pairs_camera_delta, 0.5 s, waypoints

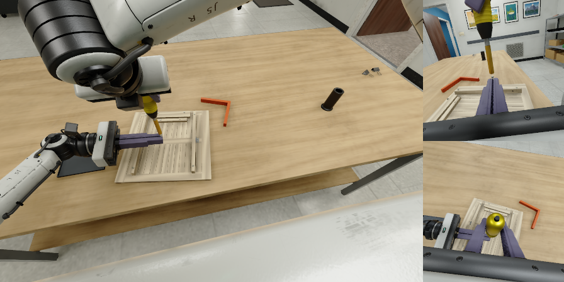R -151 -102 411, -13 -5 99, 98 -16 12, 32. L -161 -7 534, 97 -9 24, 21 80 -56, 2. Base. Head -12 55. Camera 541, 0 -57 -82

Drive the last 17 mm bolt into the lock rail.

R: position x=+1 y=+5 z=+6 rotation rx=+0.1 ry=+0.0 rz=+0.0 grip=-32 | L: position x=+0 y=+0 z=+0 grip=-2
